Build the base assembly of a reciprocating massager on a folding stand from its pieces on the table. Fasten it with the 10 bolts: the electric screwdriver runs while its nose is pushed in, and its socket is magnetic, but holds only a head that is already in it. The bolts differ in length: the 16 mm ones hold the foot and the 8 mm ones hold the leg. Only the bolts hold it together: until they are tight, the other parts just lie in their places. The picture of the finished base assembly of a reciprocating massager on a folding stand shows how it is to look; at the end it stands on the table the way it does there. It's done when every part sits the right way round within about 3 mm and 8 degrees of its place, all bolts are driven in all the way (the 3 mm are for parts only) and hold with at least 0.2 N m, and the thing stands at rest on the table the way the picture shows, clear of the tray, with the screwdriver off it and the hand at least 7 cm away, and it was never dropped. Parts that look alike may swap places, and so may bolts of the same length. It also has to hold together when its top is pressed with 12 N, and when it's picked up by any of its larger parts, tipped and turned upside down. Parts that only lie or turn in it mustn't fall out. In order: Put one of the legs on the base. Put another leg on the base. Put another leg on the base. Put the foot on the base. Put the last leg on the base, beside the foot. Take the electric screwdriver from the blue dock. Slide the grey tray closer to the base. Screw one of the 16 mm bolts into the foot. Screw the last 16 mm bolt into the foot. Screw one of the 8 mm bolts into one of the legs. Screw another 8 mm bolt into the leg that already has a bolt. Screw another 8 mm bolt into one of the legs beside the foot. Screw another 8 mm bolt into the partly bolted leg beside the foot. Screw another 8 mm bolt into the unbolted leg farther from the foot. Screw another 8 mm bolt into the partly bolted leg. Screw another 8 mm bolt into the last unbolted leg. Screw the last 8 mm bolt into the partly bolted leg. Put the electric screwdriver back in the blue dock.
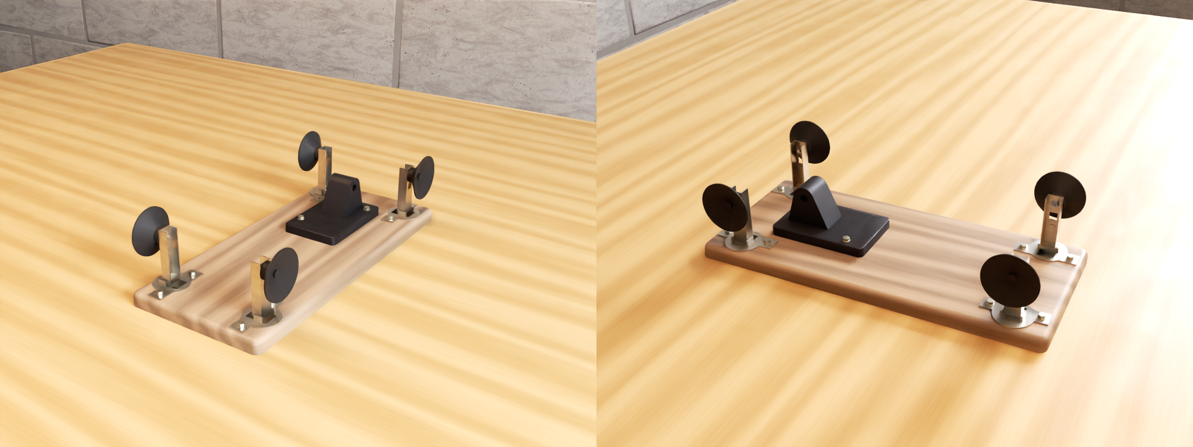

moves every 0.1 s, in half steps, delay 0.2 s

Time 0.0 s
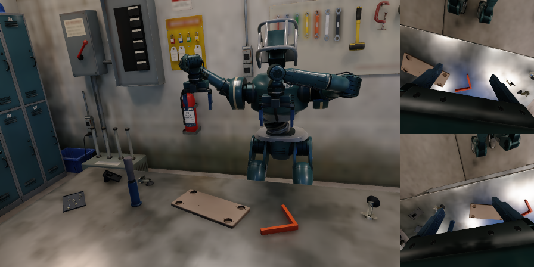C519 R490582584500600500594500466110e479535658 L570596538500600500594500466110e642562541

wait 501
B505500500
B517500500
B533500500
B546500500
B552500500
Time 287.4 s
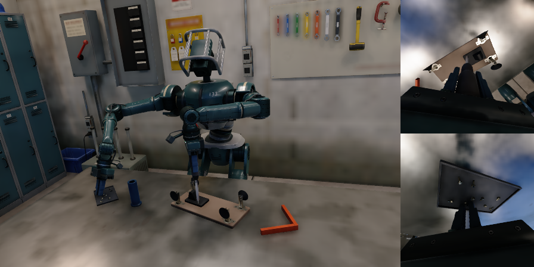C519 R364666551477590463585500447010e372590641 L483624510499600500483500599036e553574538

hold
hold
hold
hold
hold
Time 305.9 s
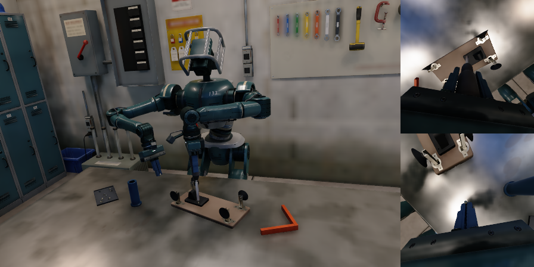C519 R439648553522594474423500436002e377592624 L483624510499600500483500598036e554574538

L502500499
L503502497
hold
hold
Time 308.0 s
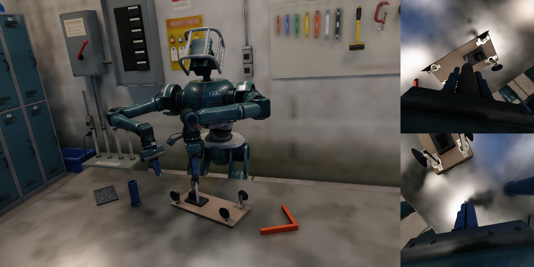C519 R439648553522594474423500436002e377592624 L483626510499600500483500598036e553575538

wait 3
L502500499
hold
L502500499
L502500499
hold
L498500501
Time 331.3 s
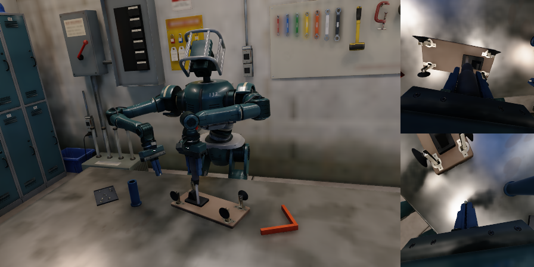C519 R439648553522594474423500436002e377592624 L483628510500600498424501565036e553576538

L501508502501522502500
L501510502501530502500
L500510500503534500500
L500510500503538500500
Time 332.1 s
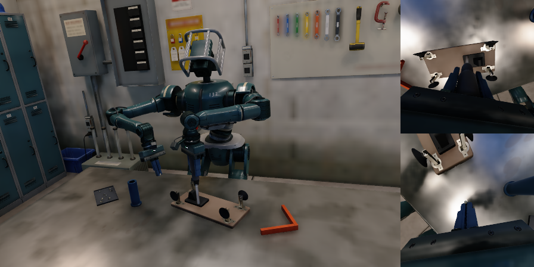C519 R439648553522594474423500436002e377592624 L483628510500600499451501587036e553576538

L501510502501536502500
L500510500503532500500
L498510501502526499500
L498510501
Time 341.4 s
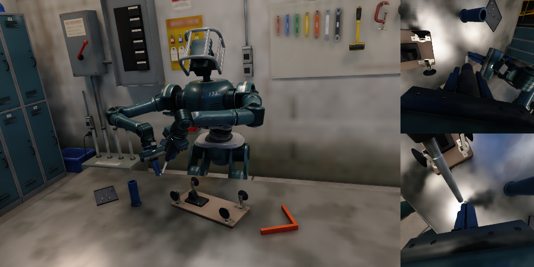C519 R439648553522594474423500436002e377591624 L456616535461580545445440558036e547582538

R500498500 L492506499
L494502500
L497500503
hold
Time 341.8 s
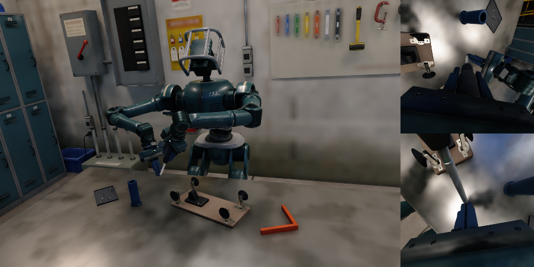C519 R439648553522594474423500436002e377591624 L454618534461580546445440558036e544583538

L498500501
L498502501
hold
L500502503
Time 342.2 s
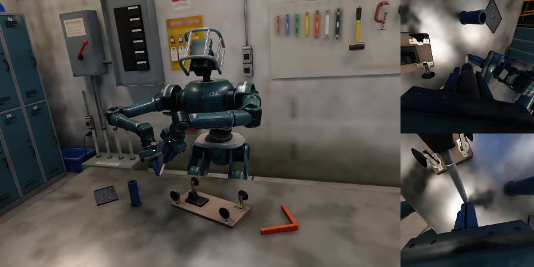C519 R438648553521594475423500436002e377591624 L454618534461580546445440558036e544583538

L500500503498506504500
L500500503488522513500
L500500503479542524500
L498500501469562535500
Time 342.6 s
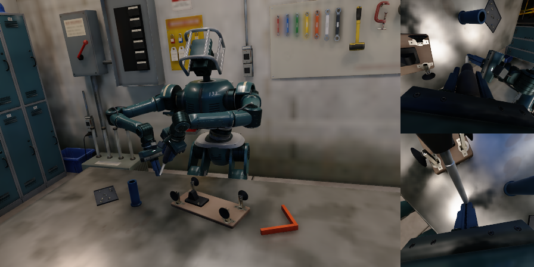C519 R438648553521594475423500436002e377591624 L454618535461580545448440561036e544583538

L498502501465574542500
L500502503462580544500
L500502503462576544500
L498500501468564539500
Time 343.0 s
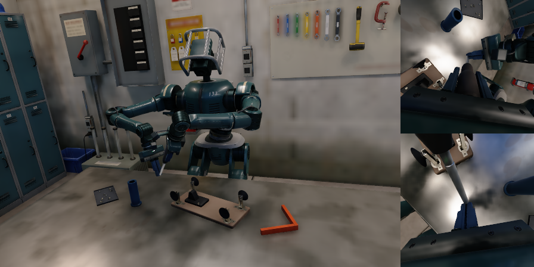C519 R438648553521594475423500436000e377591624 L453618535461580545511455589035e544586539

L500500500477550528500
L498500501489526515500
hold
hold
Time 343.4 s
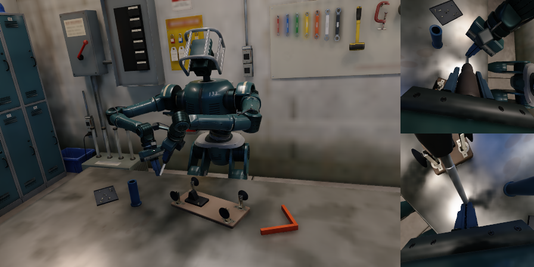C519 R439648553522594474423500436002e377591624 L453618535461580545549477584036e543588539

hold
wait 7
L500498500508486493500
L500498500521458476500e504486499
L498498501532434464500
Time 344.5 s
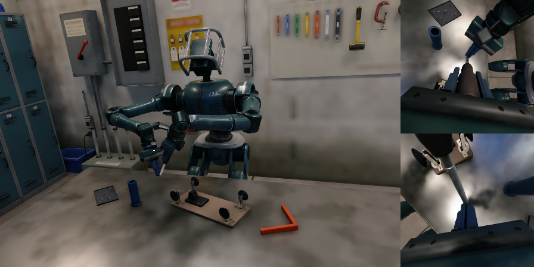C519 R438648553522594474423500436002e377591624 L453618535461580545549476584036e543588539

L500498503537422457500
L501498502538420456500
L503500500540420454500
L502500499537432460500
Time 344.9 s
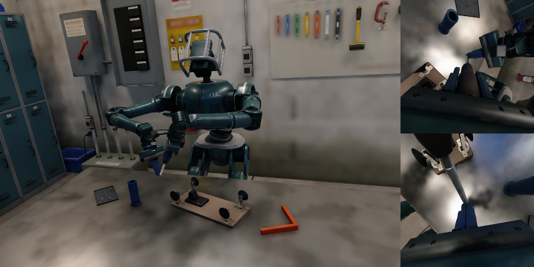C519 R438648553522594474423500436000e377592624 L453618535460580545485446583036e545585538

R500500500 L500500500523456475500
L501500502506492495500
L498498501485534519500
L498498501471564536500
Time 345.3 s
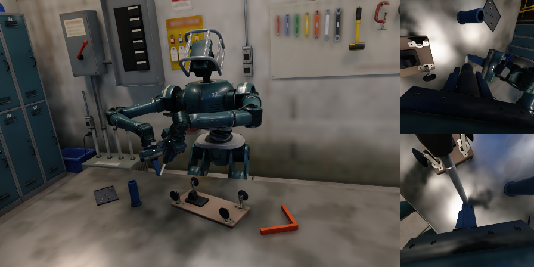C519 R439648553522594474423500436000e377592624 L454618535461580545448440561036e545583538

L498498501463576543500
L498496501462578544500
L498496501465578544500
L500498500469566538500
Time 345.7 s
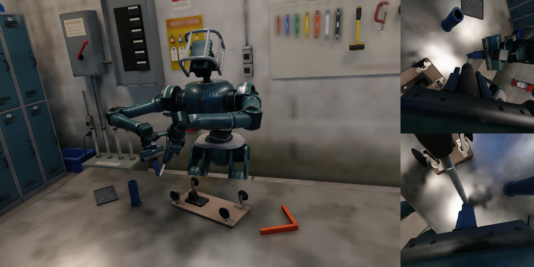C519 R438648553522594474423500436000e377592624 L453618535461580545500451587036e544585538

L500500500477546528500
L503498500489528518500
L502498499497512508500
hold
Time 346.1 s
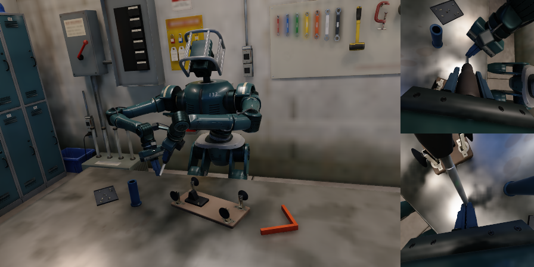C519 R438648553522594474423500436001e377592624 L453618535461580545547476585036e543588539

hold
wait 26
R500502500500500500514
R500502500500500500508
hold
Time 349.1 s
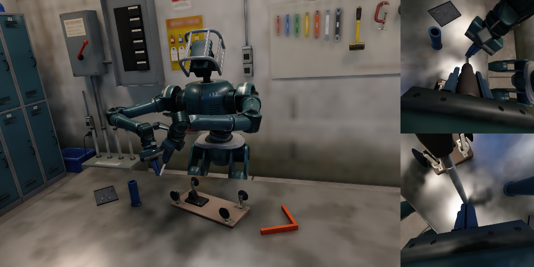C519 R439648553522594474423500436002e377592624 L453618535461580545550477583036e543588539

hold
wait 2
R498498501498498501500 L503494497
R493494504498496501500 L509486492499498498500
R473494503500484506500 L516472488496494493500
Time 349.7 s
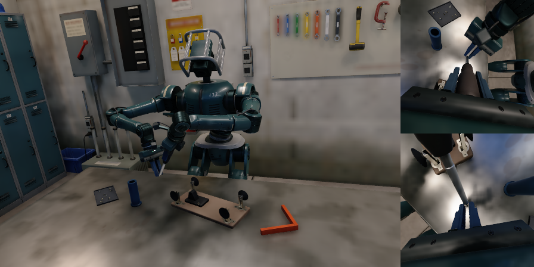C519 R438648553522594474423500436010e377592624 L453618535461580546550477583036e543588539

R446498497499466514500 L526458485491486481500
R424504489499448520500 L541454483486474469500
R406514484499432523500 L555456484481462461500
R399520479500422524500 L565470483477456456500
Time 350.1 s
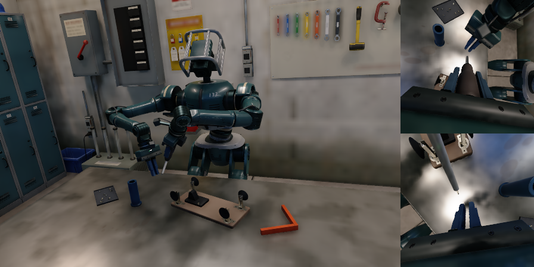C519 R432647553520595476433495426010e376591626 L457612533464584541544477587036e545583538

R401522478501420526500 L572488482473454457500
R401522475503418524500 L568510483473456463500
R397522474503418521500 L552532486476460470500
R394522473506418519500 L530550492482470479500
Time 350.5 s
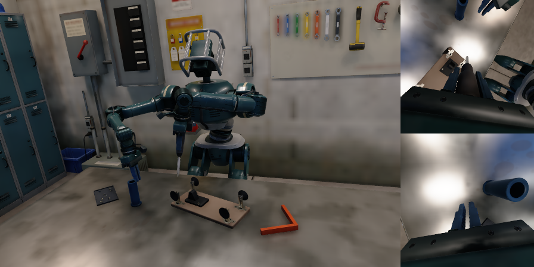C519 R409652548512598487492488401010e376591625 L473606528487598513503487599036e552569539

R397522476507418517500 L513558497489484488500
R412524479508428515500 L504552499
R433530482506446510500 L500536500
R457530487504466507500 L500520500500500500500
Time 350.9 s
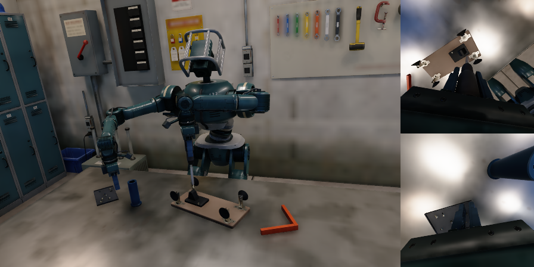C519 R388656543505600496546494411010e379591620 L478616527499600500483500599036e553570539

R481524493501484504500
R495514497
hold
hold
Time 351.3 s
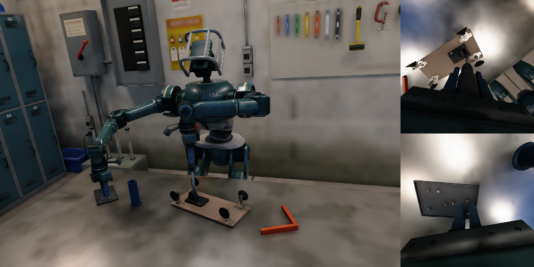C519 R378663540501600500569499428010e383594614 L479622527499600500483500599036e553572539

hold
hold
hold
hold
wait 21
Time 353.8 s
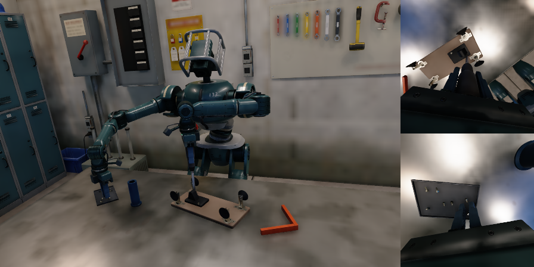C519 R378663540500600500569499427010e383594614 L479622527499600500483500599036e553572539

hold
hold
hold
hold
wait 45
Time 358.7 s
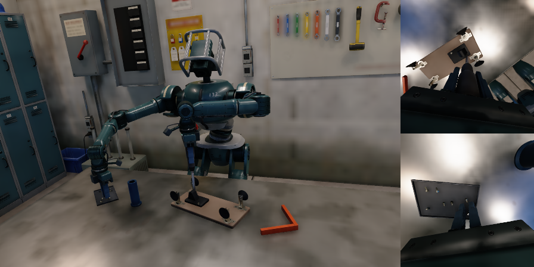C519 R378663540500600500569499427010e383594614 L479622527499600500483500599036e553572539

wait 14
L497500500
L494500500500500497500
L492502499500500494500
L489502499500500494500
L489502499499500496500
L489500499499500496500
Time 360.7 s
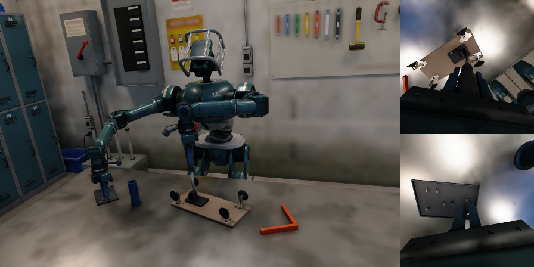C519 R378663540500600500569500427010e383594614 L477622527502600500483500599036e550572539

L493498501500500497500
L497498500
hold
hold
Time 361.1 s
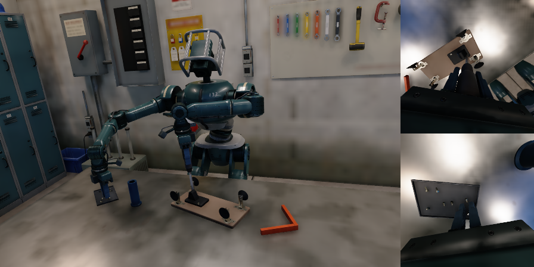C519 R378663540500600500569499427010e383594614 L475623526505600500483501599036e547572539

hold
hold
hold
hold
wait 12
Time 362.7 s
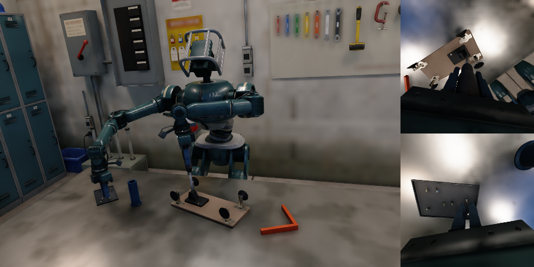C519 R378663540500600500569499427010e383594614 L475623526504600500483501599036e547572539

hold
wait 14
L501498502
L504500502
hold
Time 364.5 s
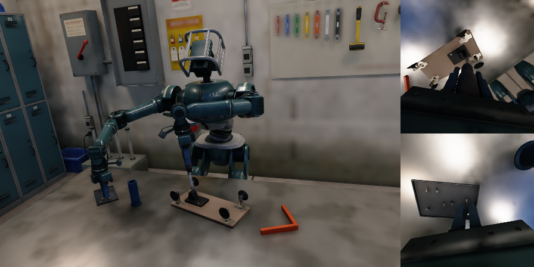C519 R378663540500600500569499427010e383594614 L475623526504600500483501599036e547572539

L500500500
L498500501
L498502501
L500504500
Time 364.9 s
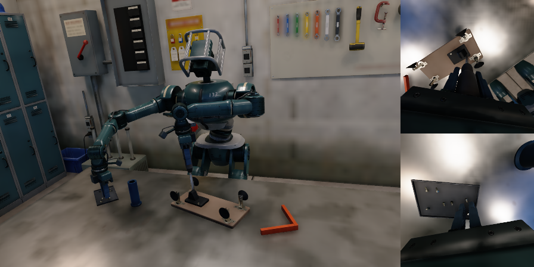C519 R378663540500600500569500427010e383594614 L476623526504600500483501599036e548572539

L502504499
hold
hold
hold
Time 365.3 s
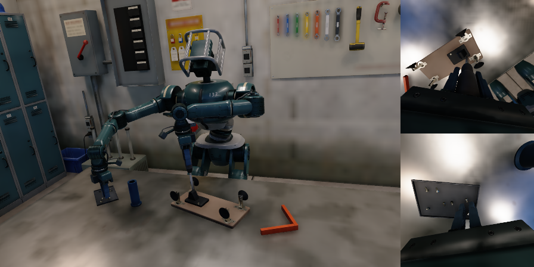C519 R378663540500600500569499427010e383594614 L476623527504600500483501599036e548573539

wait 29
L500504500
L500502500
hold
hold
